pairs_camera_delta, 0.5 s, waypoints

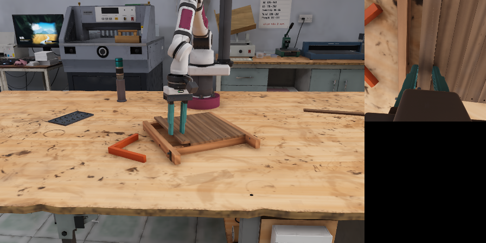R -18 27 939, -5 95 31, 92 -8 39, 26. Camera 384, -1 -94 -33

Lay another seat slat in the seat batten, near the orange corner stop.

position x=+1 y=+3 z=+2 rotation rx=-0.3 ry=-0.6 rz=+1.1 grip=-6
